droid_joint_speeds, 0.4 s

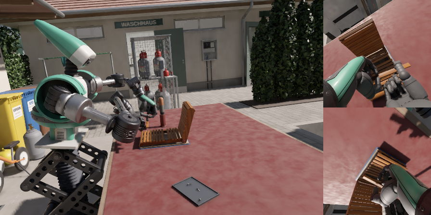R joints 72 22 -82 130 28 -105 -71, 421 9 134, 95 -11 -28, -24 29 -93, 13, tips 18 27 107, 17 67 108, 6 43 73, -10 41 64, -21 39 59. L joints 98 54 -87 131 68 -76 81, 421 69 145, -22 -18 -96, -97 6 21, 2, tips 18 -33 107, 19 -57 109, 6 -44 66, -10 -42 59, -21 -41 53. Torso joints 198. Base. Camera 359 -1144 481, 12 97 -22, 99 -14 -9

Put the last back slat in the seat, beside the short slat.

[-0.01, -0.06, -0.02, 0.10, 0.00, -0.14, 0.08, 0.86, 0.000, 0.000, 0.000, 0.000, 0.000, 0.000, 0.000, 0.000, 0.003, 0.000, -0.003, 0.003, 0.000, 0.000, 0.000, 0.00, 0.00, 0.00, 0.00, 0.00, 0.00, 0.00, 1.00, 0.000, 0.000, 0.000, 0.000, 0.000, 0.000, 0.000, 0.000, 0.000, 0.000, 0.000, 0.000, 0.000, 0.000, 0.000, 0.000, 0.000, 0.000, 0.000]
